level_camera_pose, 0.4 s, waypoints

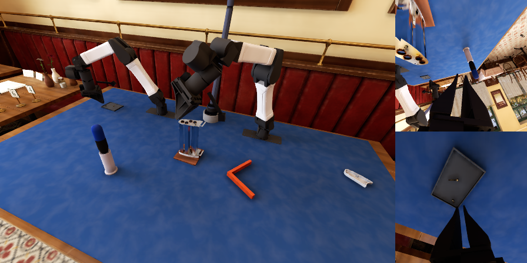R -565 512 1006, -2 100 3, 34 4 -94, 11. L -49 311 518, -70 72 1, -41 -39 -82, 14. Camera 560, 2 58 81, 100 -4 0
R359628502498600503534504406011 L488578380430572501459461418014

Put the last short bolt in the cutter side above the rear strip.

R359633507500600500529500404011 L488578379430572501459461418014
